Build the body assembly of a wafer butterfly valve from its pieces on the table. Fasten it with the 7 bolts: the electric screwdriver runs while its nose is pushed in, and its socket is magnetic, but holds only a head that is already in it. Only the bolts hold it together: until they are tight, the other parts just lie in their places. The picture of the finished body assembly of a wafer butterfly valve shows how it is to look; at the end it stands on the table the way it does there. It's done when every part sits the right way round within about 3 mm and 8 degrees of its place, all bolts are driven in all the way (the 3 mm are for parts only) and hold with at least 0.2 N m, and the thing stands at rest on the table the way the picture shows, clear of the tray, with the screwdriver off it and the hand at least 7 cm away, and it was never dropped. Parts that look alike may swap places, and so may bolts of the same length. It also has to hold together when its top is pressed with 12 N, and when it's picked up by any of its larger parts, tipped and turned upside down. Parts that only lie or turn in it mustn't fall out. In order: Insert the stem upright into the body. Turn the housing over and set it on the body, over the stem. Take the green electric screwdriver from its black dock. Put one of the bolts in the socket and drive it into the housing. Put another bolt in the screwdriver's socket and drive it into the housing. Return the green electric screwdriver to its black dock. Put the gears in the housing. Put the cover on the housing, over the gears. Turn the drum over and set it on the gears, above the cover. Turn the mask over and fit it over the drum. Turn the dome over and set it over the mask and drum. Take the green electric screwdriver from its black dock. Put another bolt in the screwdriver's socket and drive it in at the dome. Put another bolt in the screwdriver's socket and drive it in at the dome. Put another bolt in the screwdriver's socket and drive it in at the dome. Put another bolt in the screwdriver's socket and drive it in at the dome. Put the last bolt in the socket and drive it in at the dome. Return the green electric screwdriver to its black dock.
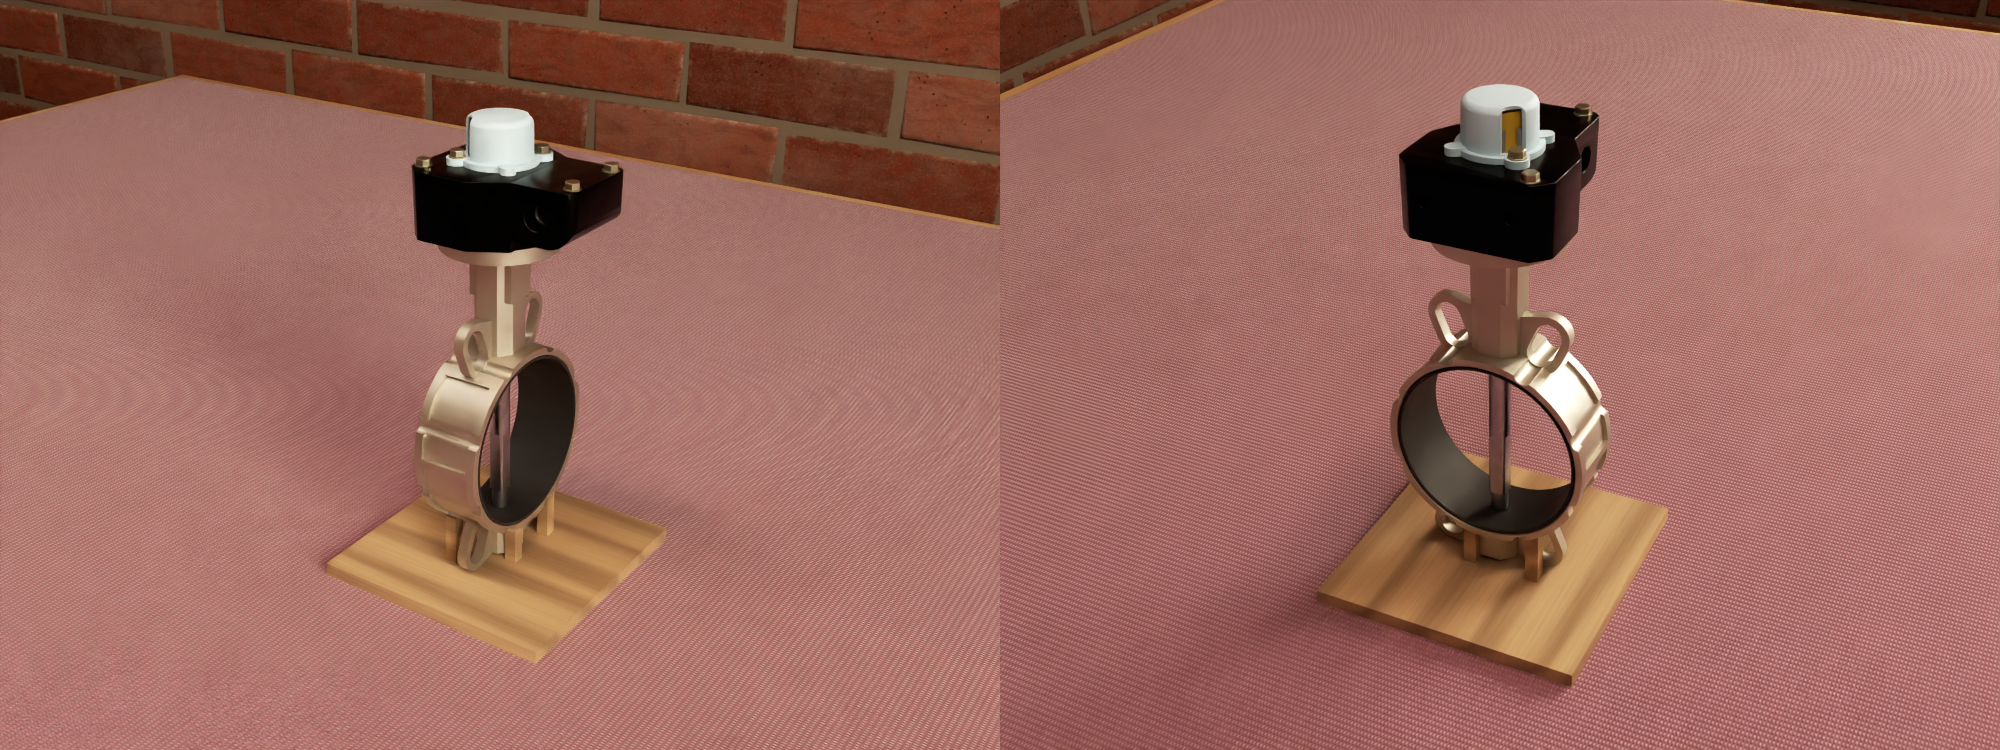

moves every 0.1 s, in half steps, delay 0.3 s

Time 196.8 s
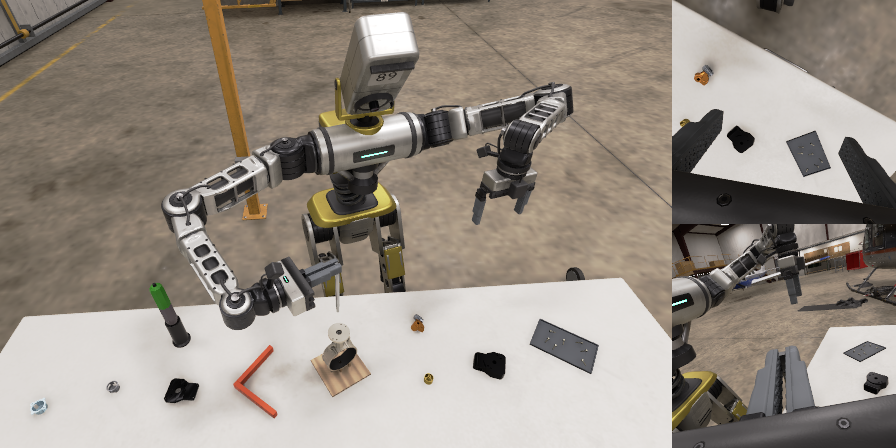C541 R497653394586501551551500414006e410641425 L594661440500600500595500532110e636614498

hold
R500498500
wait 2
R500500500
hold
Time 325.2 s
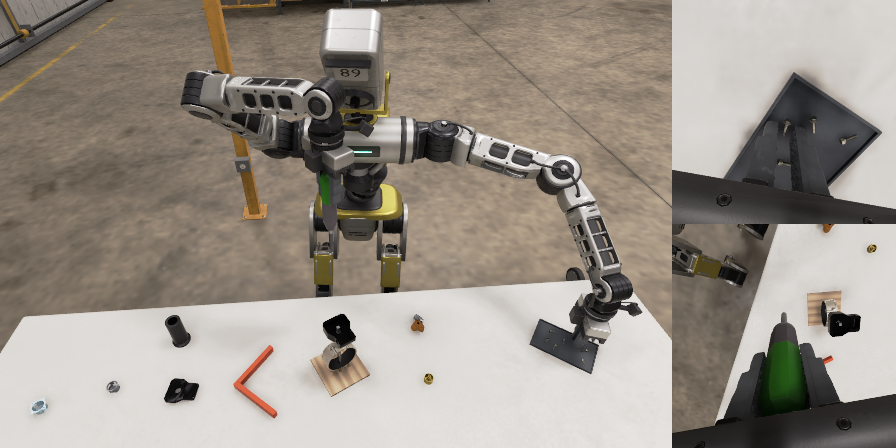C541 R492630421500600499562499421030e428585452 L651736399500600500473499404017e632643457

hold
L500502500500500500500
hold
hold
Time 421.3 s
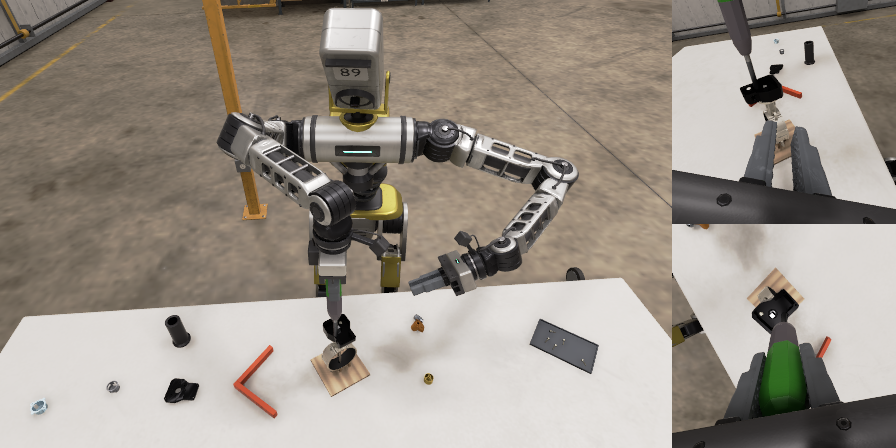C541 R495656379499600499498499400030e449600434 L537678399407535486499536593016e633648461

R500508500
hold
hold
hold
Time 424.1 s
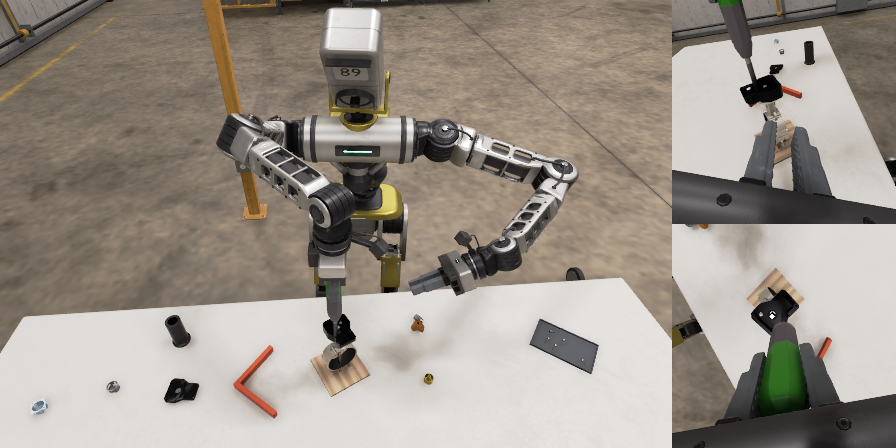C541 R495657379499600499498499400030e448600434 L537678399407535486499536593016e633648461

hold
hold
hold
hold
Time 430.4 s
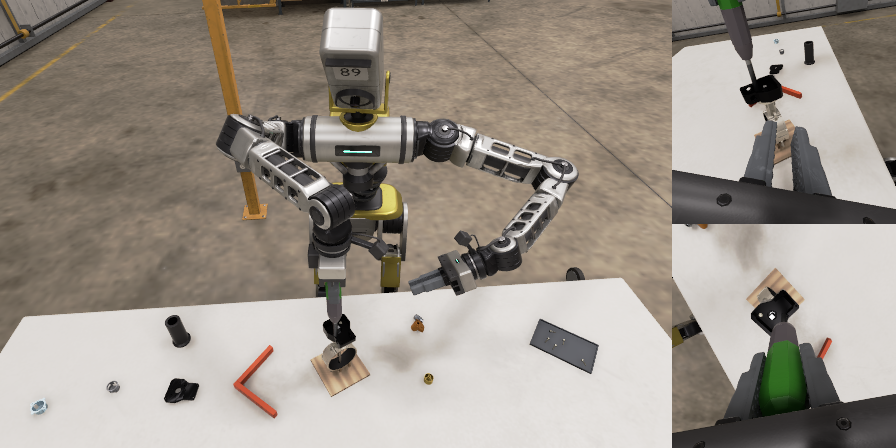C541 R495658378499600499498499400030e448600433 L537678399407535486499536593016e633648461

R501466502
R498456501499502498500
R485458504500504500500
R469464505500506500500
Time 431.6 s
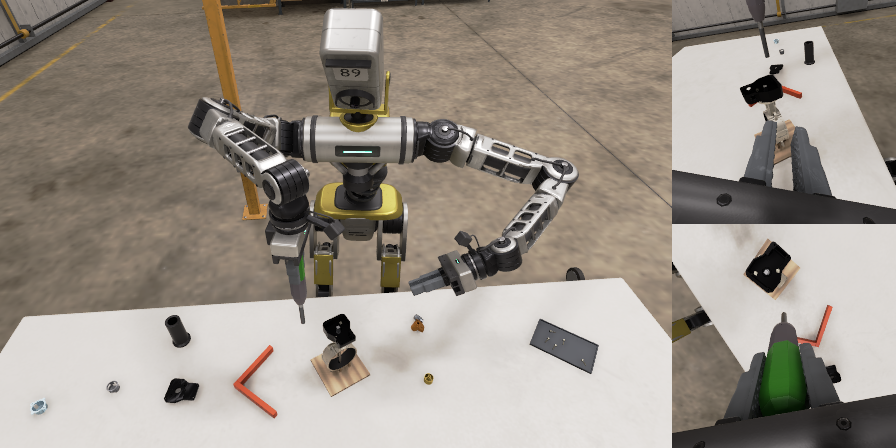C541 R471649384500600499482499402030e426594444 L537678398407535486499535594016e633648461

R405520523502518499500e430528537
R405518523500518500500
R403520524500518500500e438534541
R405518523500518500500e441540541
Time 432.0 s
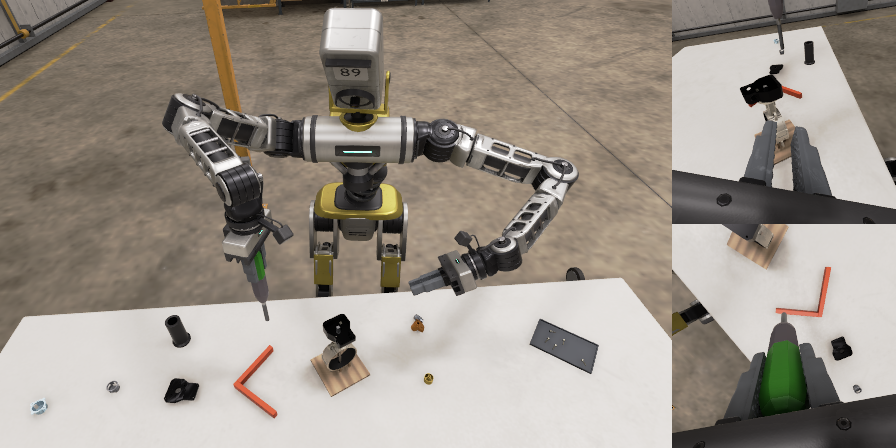C541 R453653389499600499470499404030e415596450 L537678399407535486499535593016e633648461

R403520524501518502500
R403520524500518500500
R406520525500518500500
R405522523500518500500e463540540
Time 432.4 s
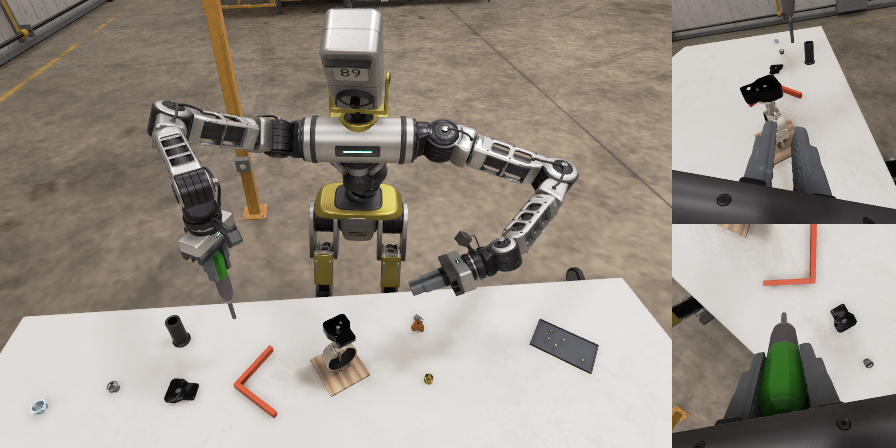C541 R431658394500600499457499410030e400604459 L537679398407535486499535594016e633648461

R405520523501518502500
R405522523501518502500
R418520521500516500500
R431524518500512500500
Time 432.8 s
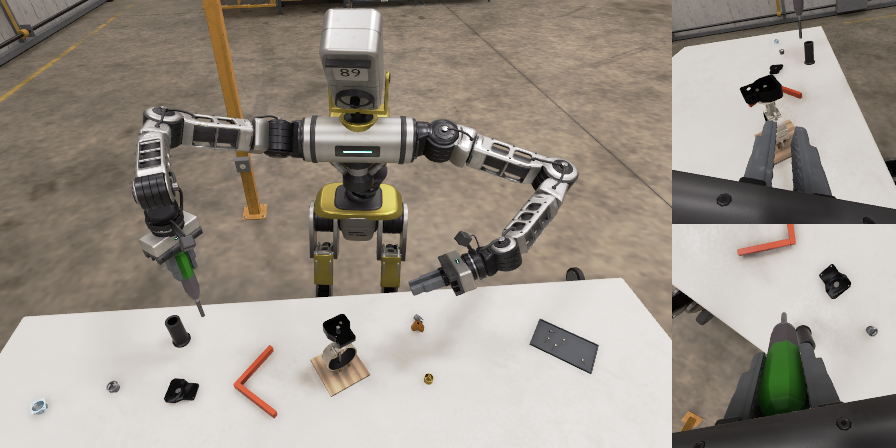C541 R407664400500600499444499417030e390614471 L537678398407535486499536593016e633648461

R452526513500508500500
R472526509500506500500
R487522502e495518504
R497518500
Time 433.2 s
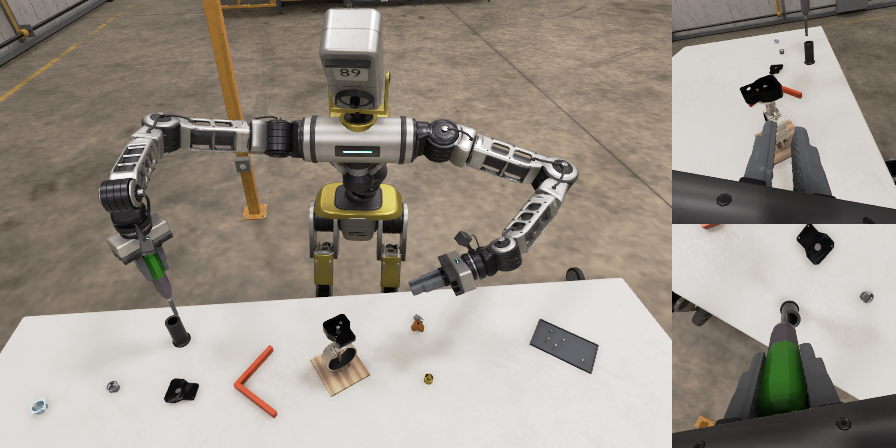C541 R391668404499600499436499424030e386618475 L537678399407535486499535593016e633648461

R500510500
hold
hold
hold
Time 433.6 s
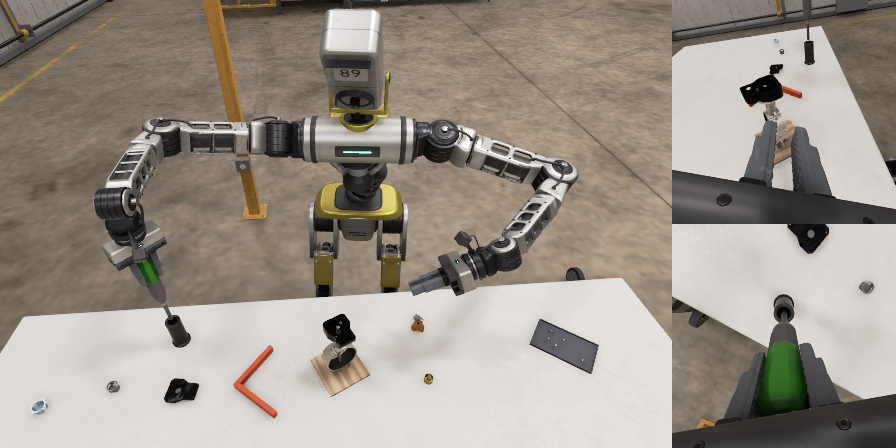C541 R387674405500600500434499425030e385622477 L537679398407535486499535594016e633648461

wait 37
R500502500
R501512502
R500524503
R498532501
R501542502
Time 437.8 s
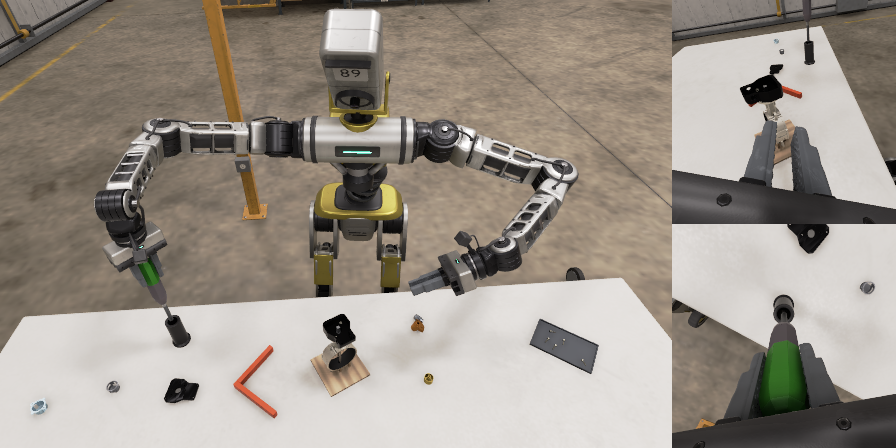C541 R387675405500600499434499425030e385622477 L537678398407535486499535593016e633648461

R501548502
R500548500
R500542500
R500536500
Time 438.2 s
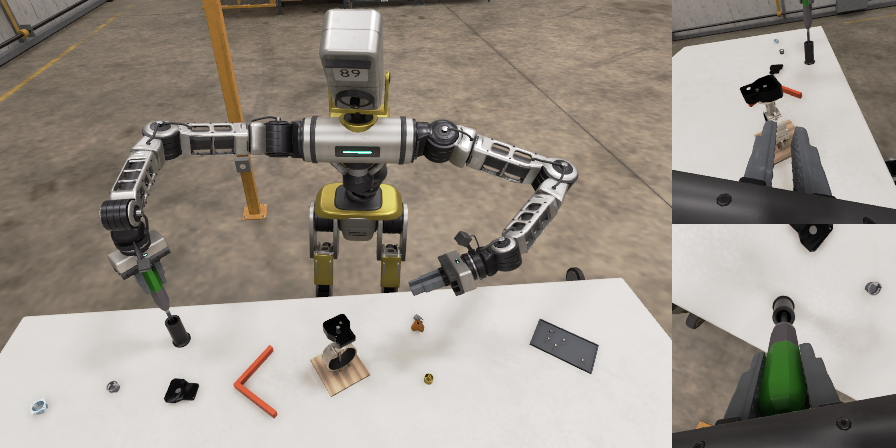C541 R387682405500600499434499425030e385624477 L537678398407535486499535593016e633648461

R500528500
R500520500
R502512499
R501510502
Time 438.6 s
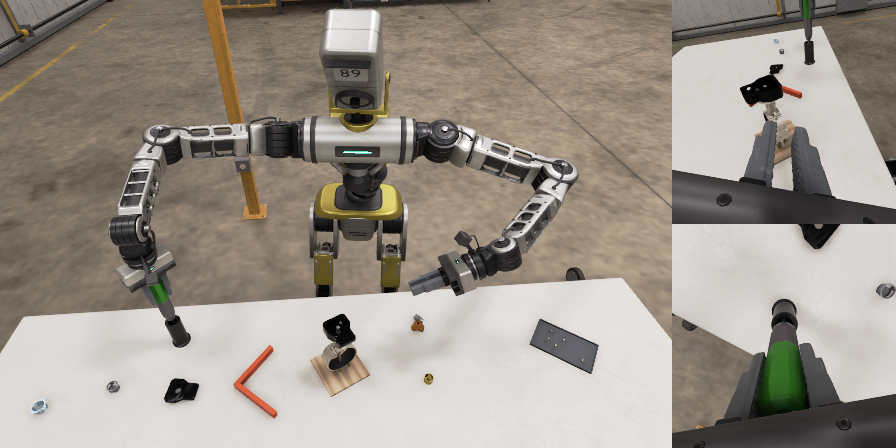C541 R387692405500600500434499425030e384627476 L537678398407535486499535593016e633648461

R501508502
R501504502
R501502502
hold
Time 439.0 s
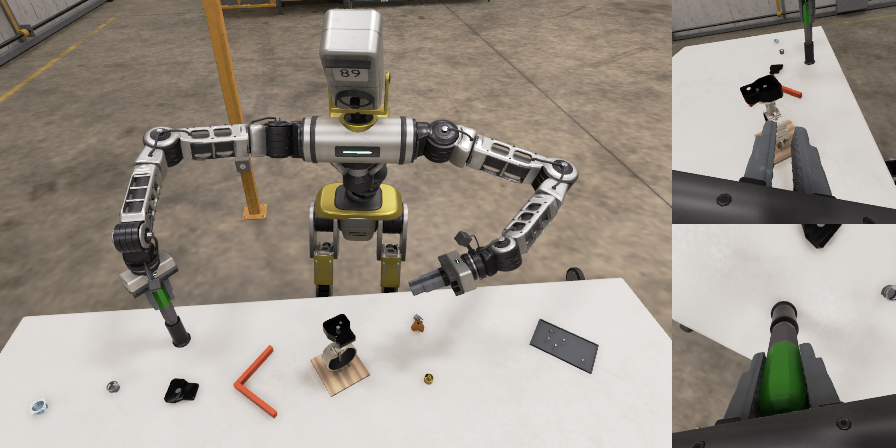C541 R387696405500600499434499425030e385628476 L537678398407535486499535593016e633648461

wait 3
R501504502502500499516
hold
R500504500
R499500498500500500500
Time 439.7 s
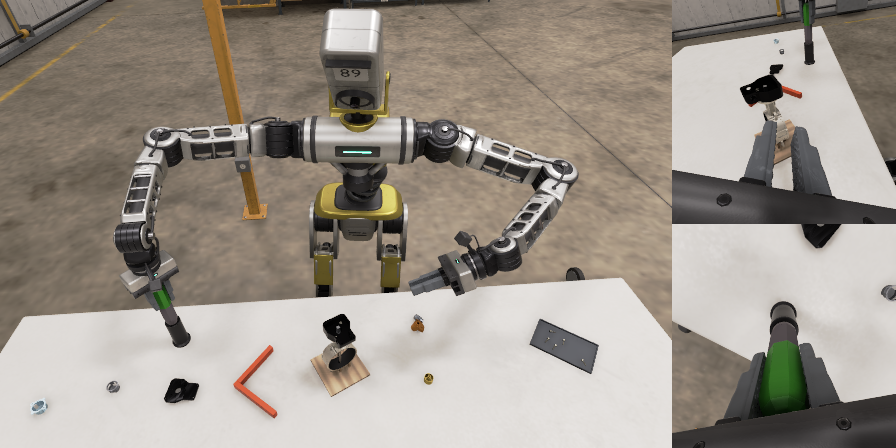C541 R387697405499600499434499425030e384628476 L537679399407535486499535593016e633648461

R500498500
R500482500
R498462501500500500505
R498444501
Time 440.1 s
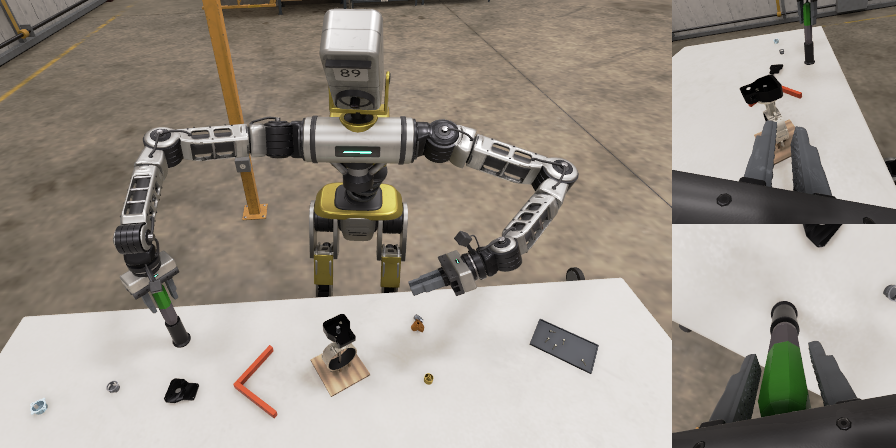C541 R388697405499600500434499425046e385628476 L537678399407535486499535593016e633648461

R500434500500500500508
R500432500
R500432500
R500440500
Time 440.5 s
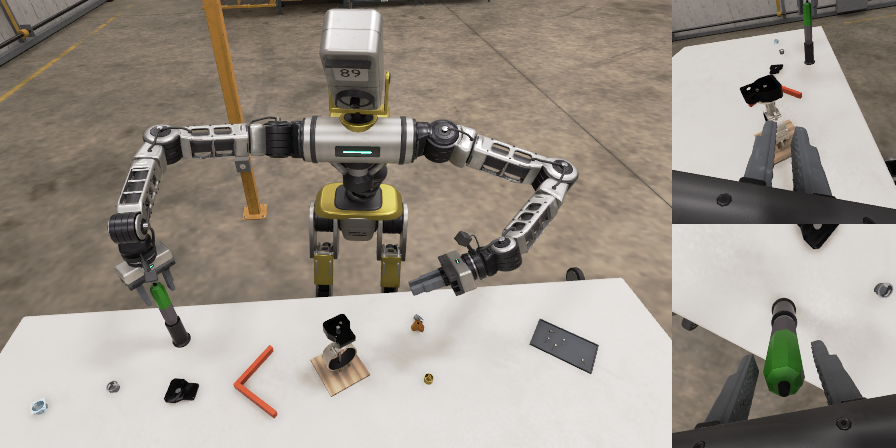C541 R387686405499600499434499425054e384626477 L537678399407535486499536593016e633648461

R500452500
R499472498
R499492498500500500505
R502500499
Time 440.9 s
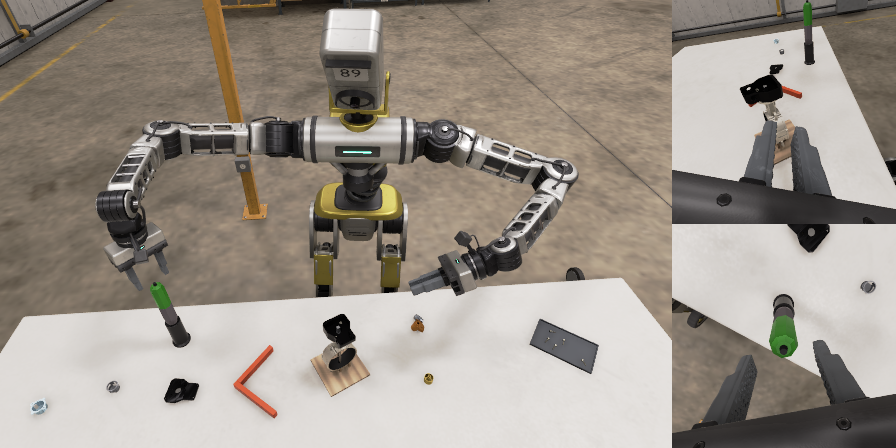C541 R387674405499600499434499425054e385624477 L537678399407535486499536593016e633648461

R500502500500500500496
R500500500
hold
hold
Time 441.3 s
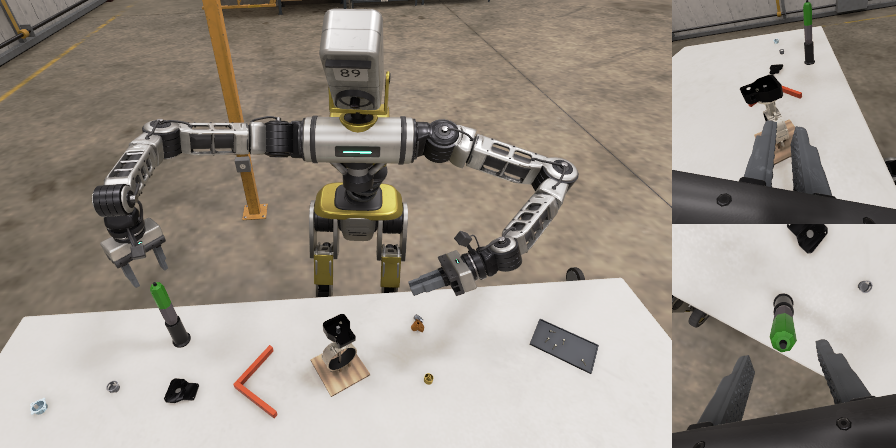C541 R387672405499600499434499425059e385623477 L537678399407535486499535593016e633648461

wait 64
L500502500502498499505
L505512504512494493500
L509524508526490488500e502482499
L514536512537484483500
L518546514545480479504
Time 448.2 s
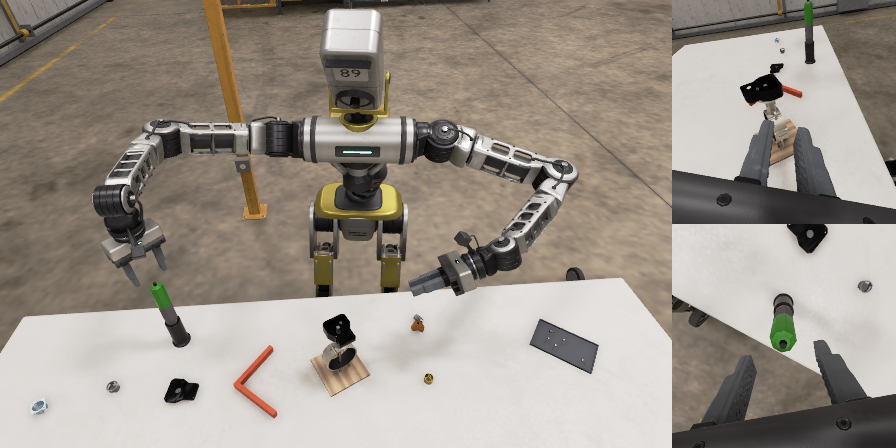C541 R387672405499600499434499425056e385623477 L537679399408536486499534594021e633648461

L520552517549474476500
L520552517551470475503
L523552518550466473500
L523552518547464473503
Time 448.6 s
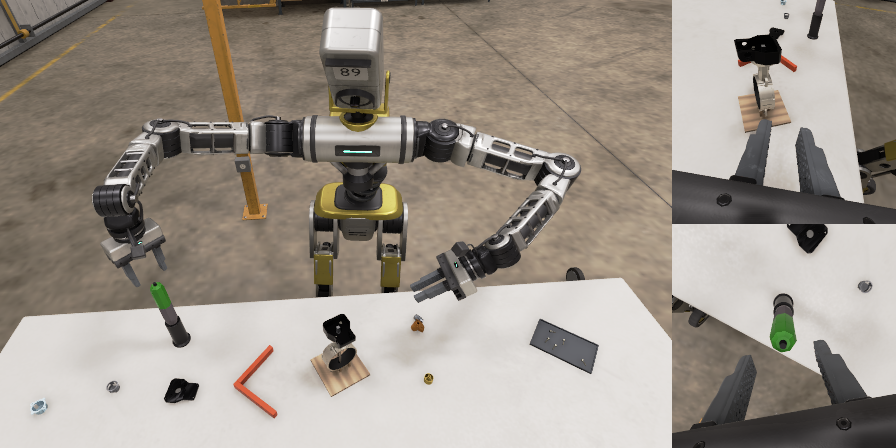C541 R387672405499600499434499425056e385622477 L541689402417555488486501599025e634644461

L522550516544460472500
L521552519544458472503
L521552519541456472500
L522550516536456471503
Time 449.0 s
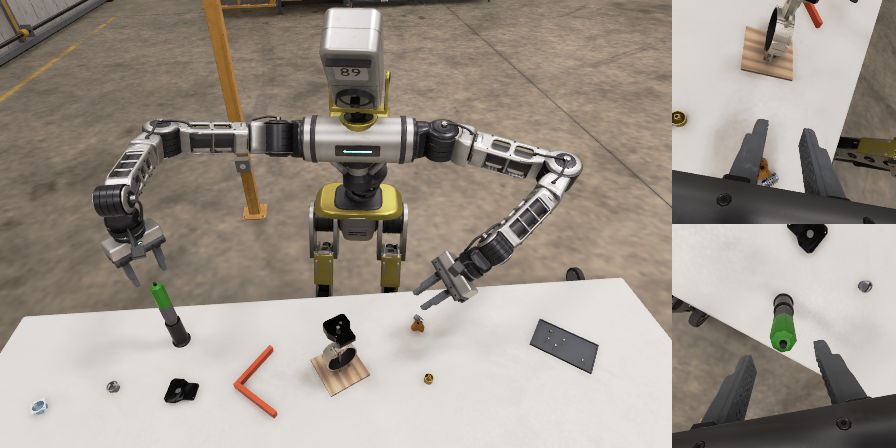C541 R387672405499600499434499425056e385622477 L545699405431572490462475589031e633642460

L521546515528458474500
L518544514523464478500e489498478
L513542510518474484500
L506536505510482490500
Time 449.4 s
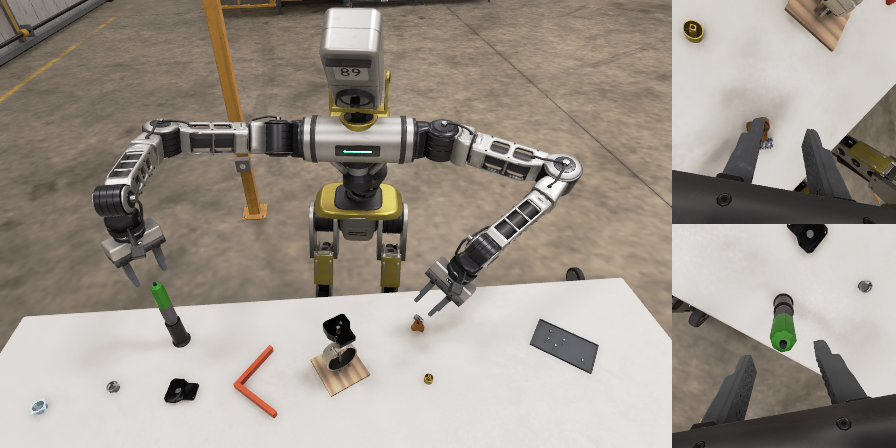C541 R387672405499600499434499425056e385622477 L550710409450587494430464562037e631642456

L504530505
L501524502502498499500
L499514498
hold
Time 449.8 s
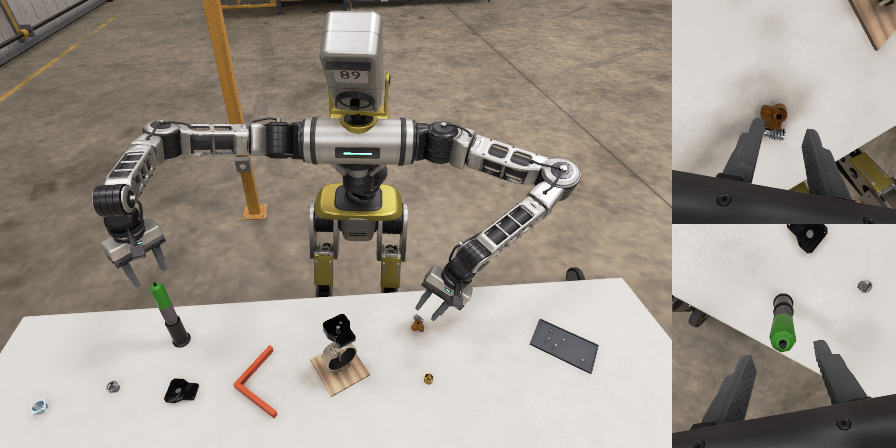C541 R387672405499600499434499425056e385623477 L552719411461592496417466545037e629642452

hold
hold
hold
hold
hold
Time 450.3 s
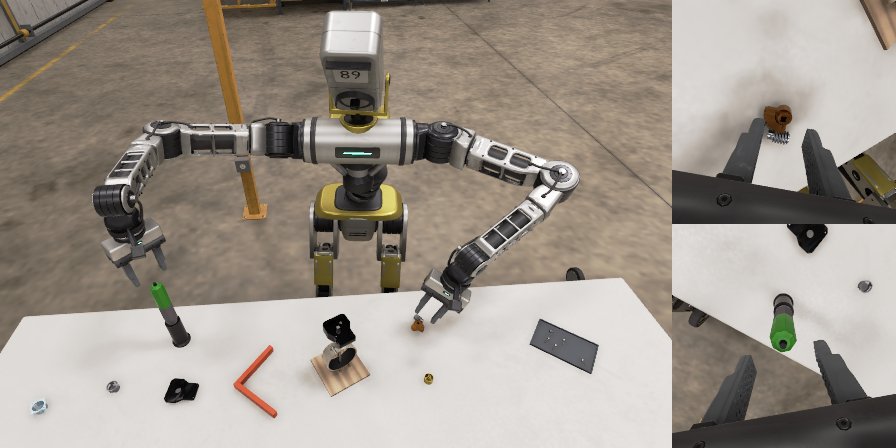C541 R387672405499600499434499425056e385623477 L552722411461592497417466544037e628643451

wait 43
L500504500500500500493
L496512501
L491522502500500500489
L490528503
L490528503500500500496
L491526502
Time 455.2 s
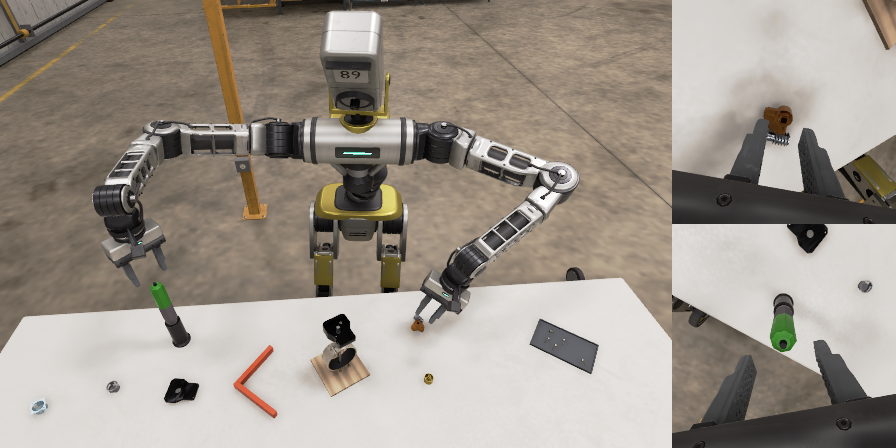C541 R387672405499600499434499425056e385623477 L552723411461592497417466544022e628644450

L490522500
L493518500
L494512499
L496508501
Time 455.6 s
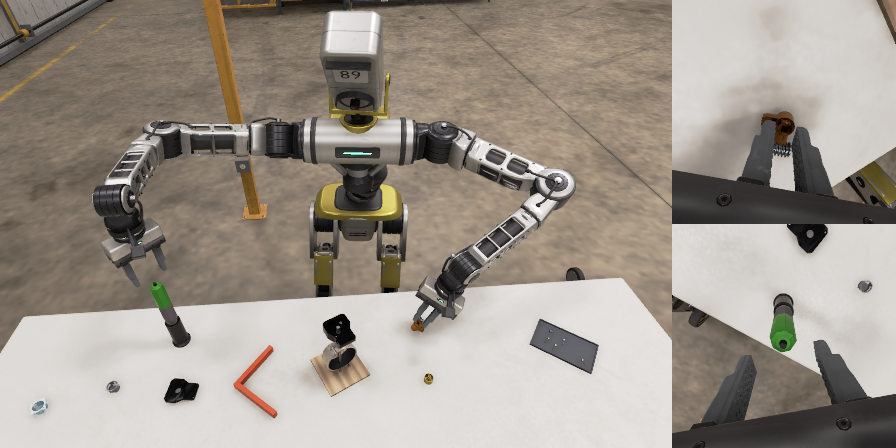C541 R387672405499600499434499425056e385623477 L549730412461592497417466544018e625647447

L496506501
hold
L498506501501500502482
hold
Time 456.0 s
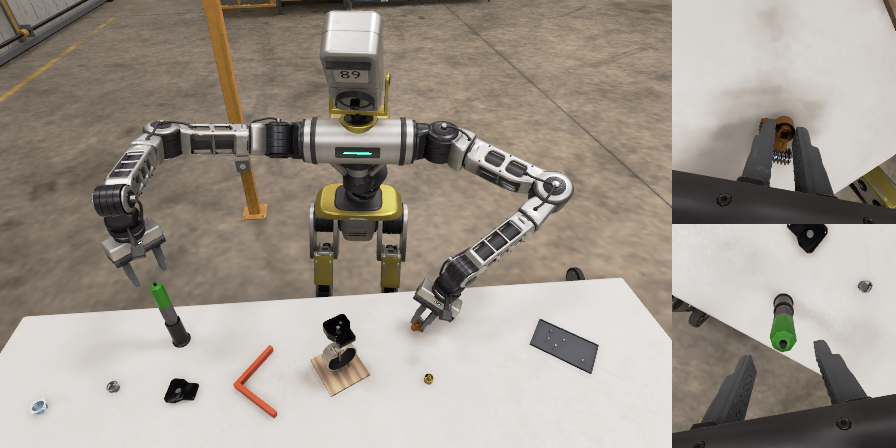C541 R387672405499600499434499425056e385623477 L548732411461592496417466544018e625648447

hold
hold
hold
hold
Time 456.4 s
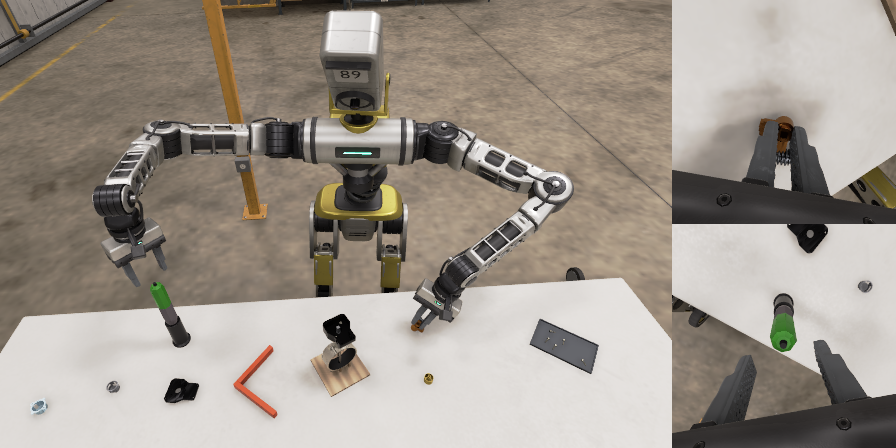C541 R387672405499600499434499425056e385623477 L548731411460592496417466544013e625648447

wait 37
L498506501
L498492501
L497474502
L490454497496508498500
L485446494494518495500
L475442486490528493500
L466442481486540491500e474470465
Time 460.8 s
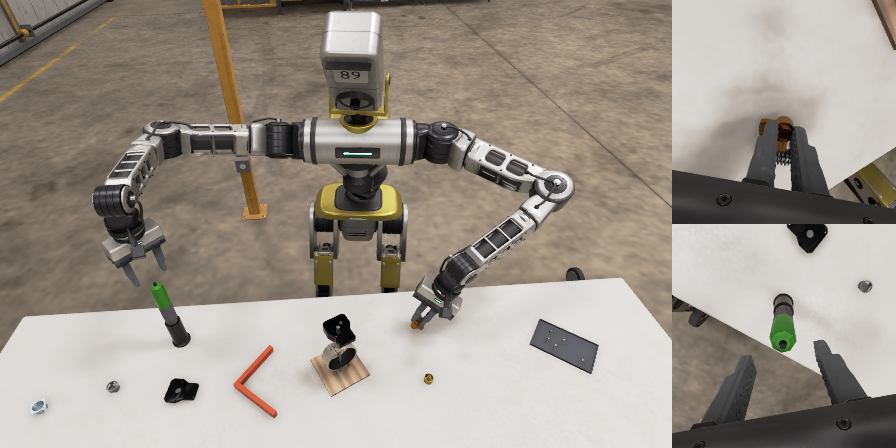C541 R387672405499600499434499425056e385623477 L548728412460592497417466545013e625647447

L458444477482550489500
L454444475482556489500
L453446473483560488500
L451444471483560488500
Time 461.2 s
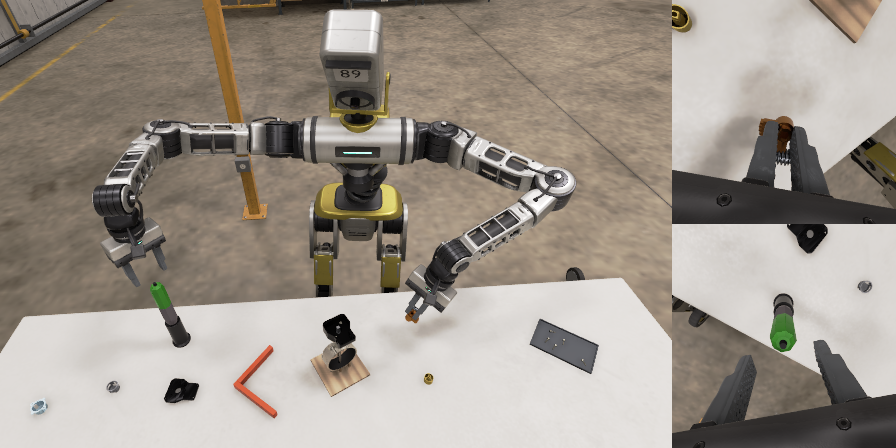C541 R387671405499600499434499425056e385623477 L541715408466594497430476567013e622642443

L450444473483560488500
L451444474486562488500
L452444476488562487500e437464465
L451444474489560488500
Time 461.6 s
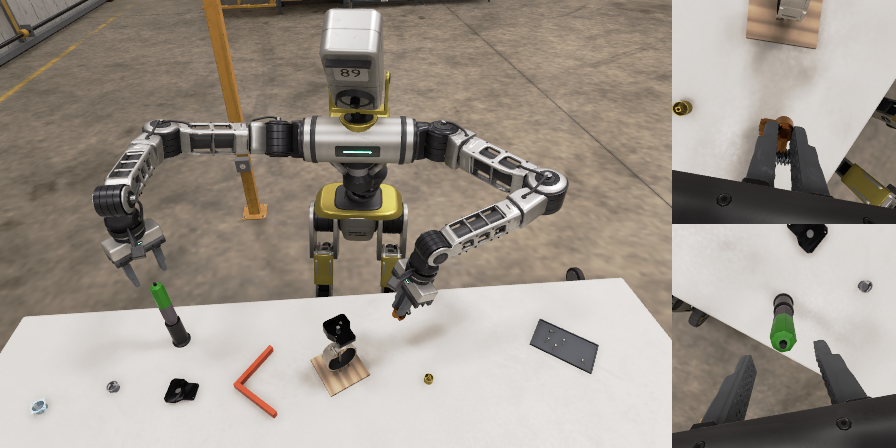C541 R387672405499600499434499425056e385623477 L531703402474596498466492594013e612636432

L451444474489562488500
L450444473489562488500
L447450472492562489500
L446456471494562489500
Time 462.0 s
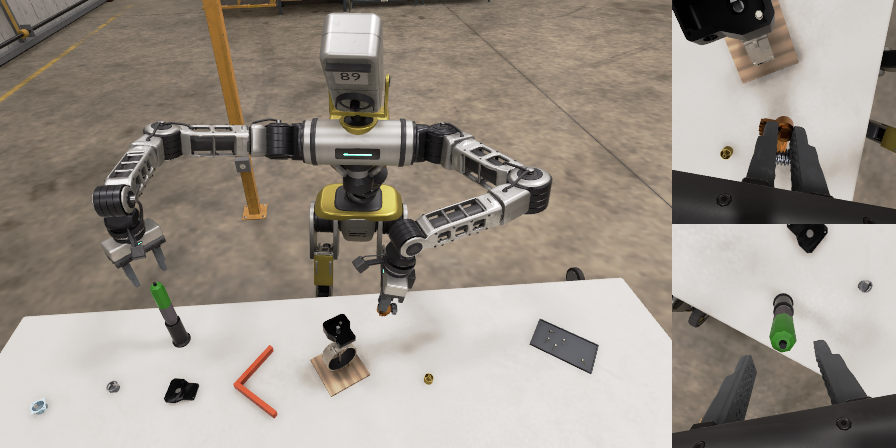C541 R387672405499600499434499425056e385624477 L520691397482598500512503599013e598629424

L443466470496562488500
L442478468496562488500
L444494472497556490500
L452508476500546493500
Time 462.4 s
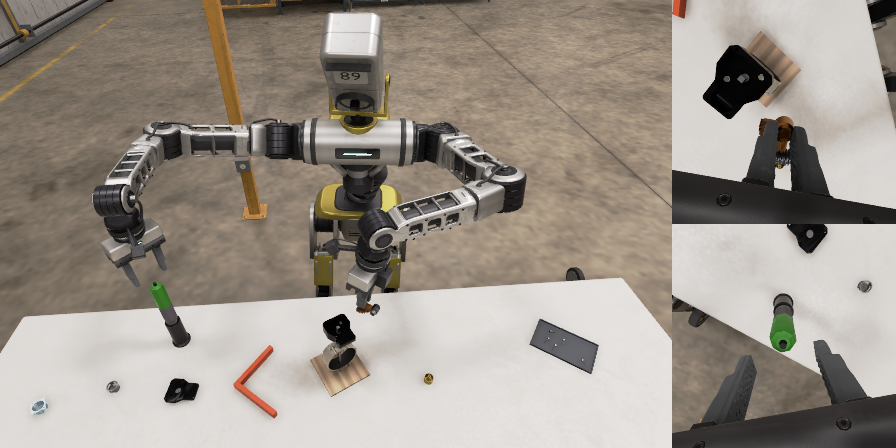C541 R387672405499600499434499425056e385624477 L507680390492600501561504579013e577624419

L467516482499532496500
L480520487498520497500
L491522494499510498500
L497520500
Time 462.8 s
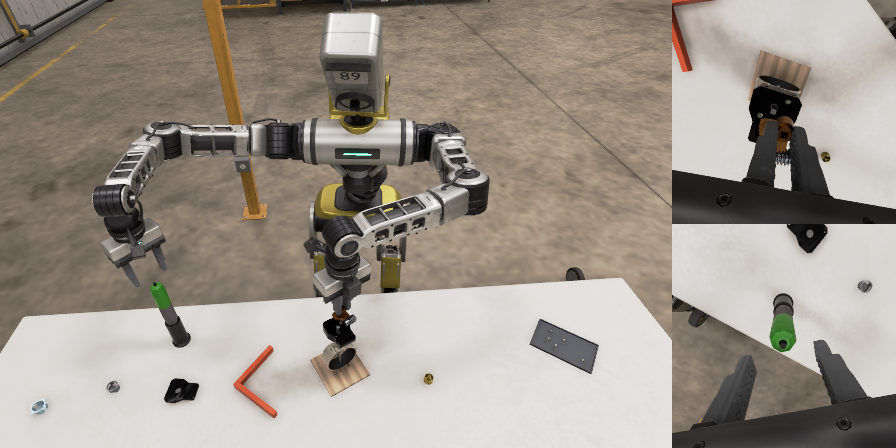C541 R387672405499600499434499425056e385624477 L497680385498600502584500555013e563625418

L500512500
hold
hold
hold
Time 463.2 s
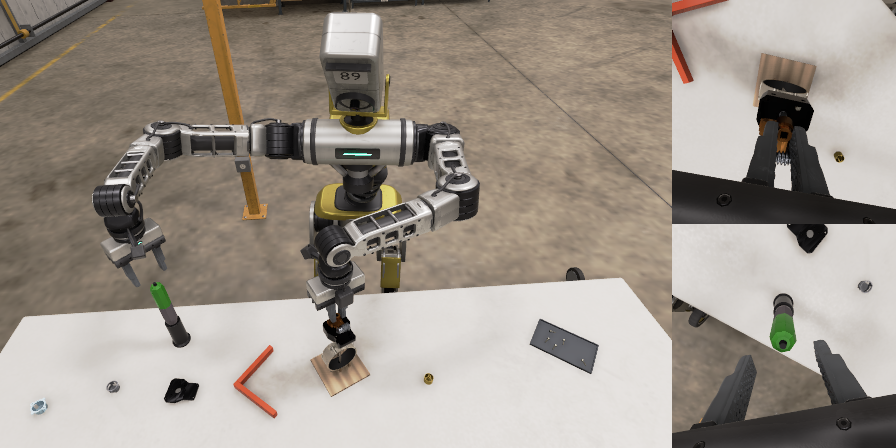C541 R387672405499600499434499425056e385624477 L495684384500600501587500549013e559627418

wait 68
L500502500500502500500
L500506497
L502510496503504500500
L503512498504504499500
L502510499503502500500
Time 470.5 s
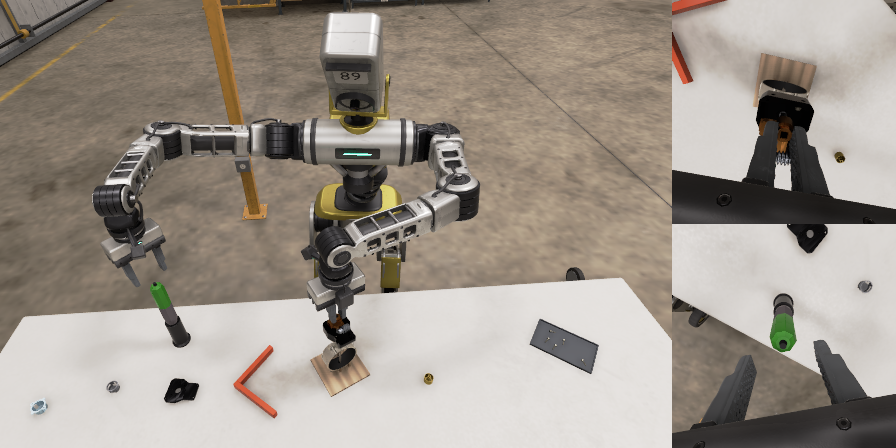C541 R387672405499600499434499425056e385624477 L495685384499600501587500549013e559628417

L500506500
L502504499
hold
L500502500502502499500
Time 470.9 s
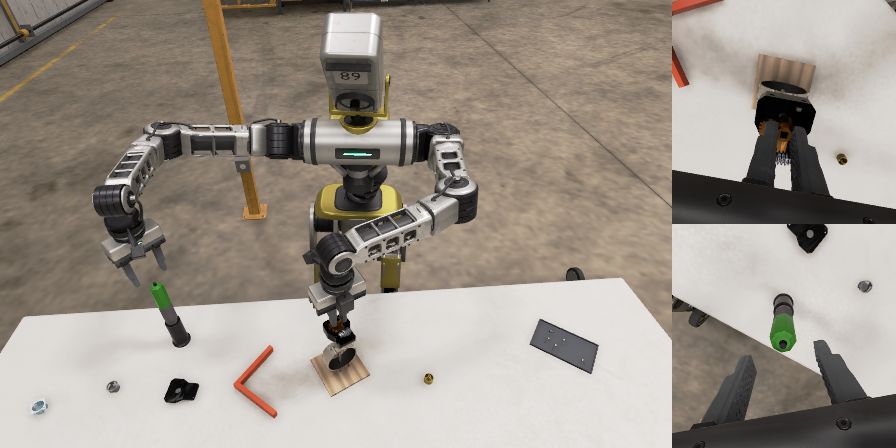C541 R387672405499600499434499425056e385624477 L496687383499600503588499547013e558629417

hold
L500502503500500500500
hold
L498502501
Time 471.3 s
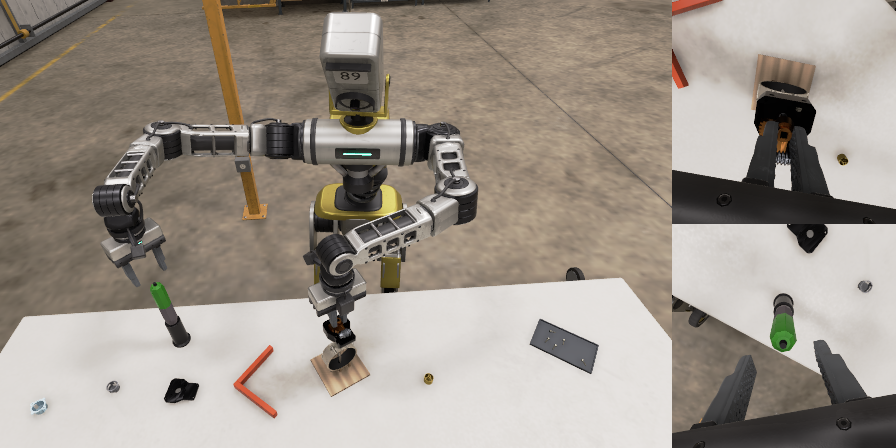C541 R387672405499600499434499425056e385624477 L496687383500600504589499546013e558630417

L498502497
hold
L500502497
L502500499
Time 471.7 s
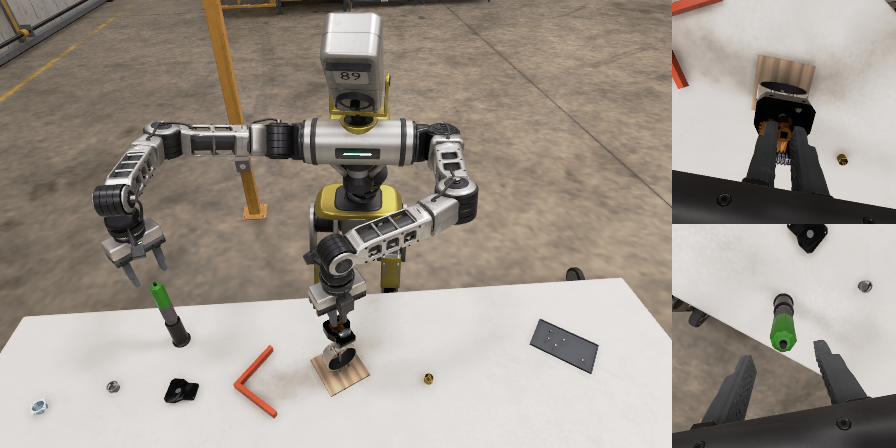C541 R387672405499600499434499425056e385624477 L496687383499600504589499546013e558630417

L503500500
hold
L501500502
L500500503
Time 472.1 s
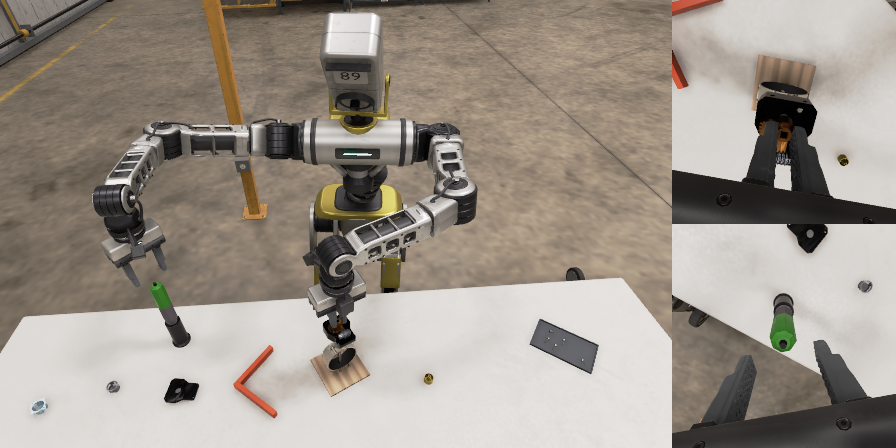C541 R387672405499600499434499425056e385624477 L495688383499600504589499546013e558630417

L498500501
hold
L500502500
hold
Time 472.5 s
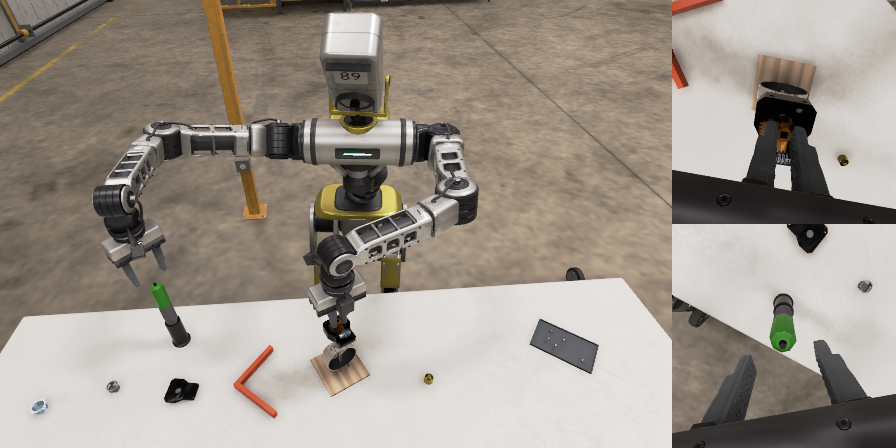C541 R387672405499600499434499425056e385624477 L496688383499600504589499546013e559630417

hold
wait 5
L500500500500498500500
L500500500500496500500
L500502500500496500500
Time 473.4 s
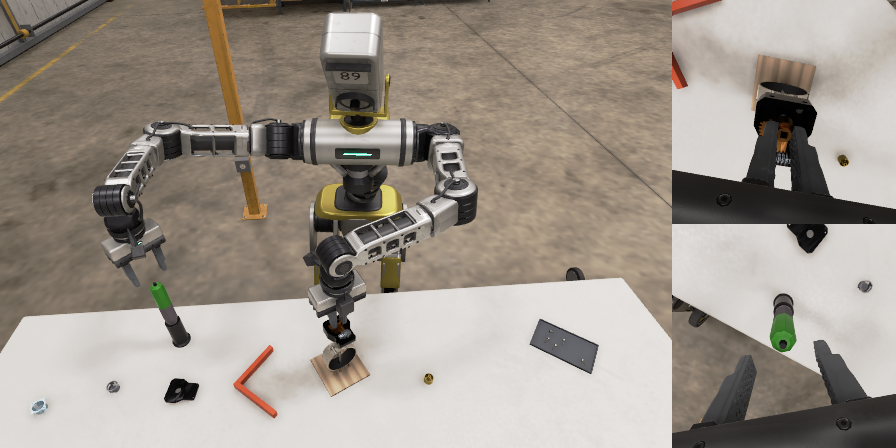C541 R387672405499600499434499425056e385624477 L496688383499600504589499546013e558630417

L500504500
L500504500
L500504500
L500504500
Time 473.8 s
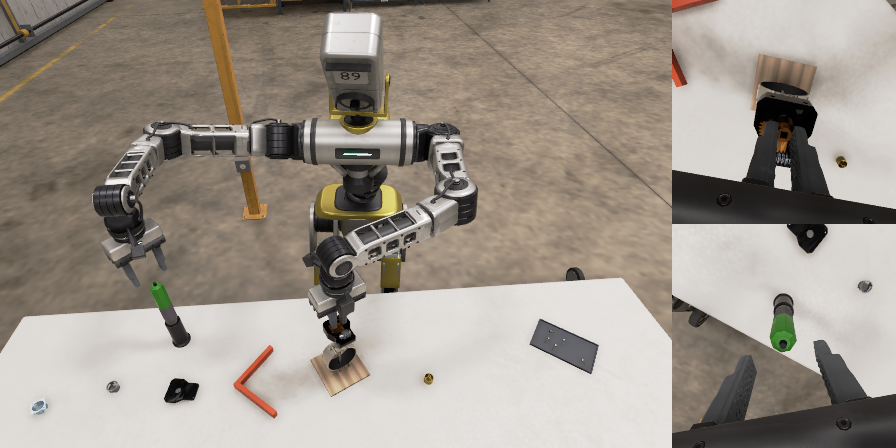C541 R387672405499600499434499425056e385624477 L496689383499600504588499548013e558630417

hold
hold
hold
hold
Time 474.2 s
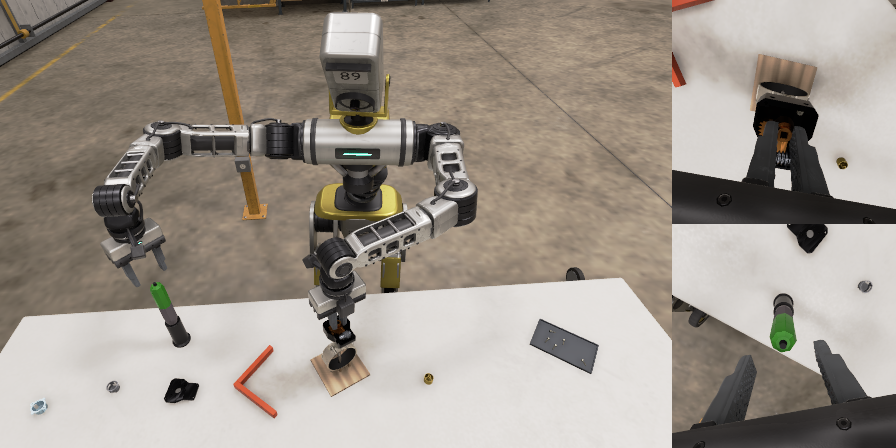C541 R387672405499600499434499425056e385624477 L496690383499600504588499548013e558631417

hold
L500500500
L500504500
L500508500
L500508500
L500506500
L500504500
L500504500
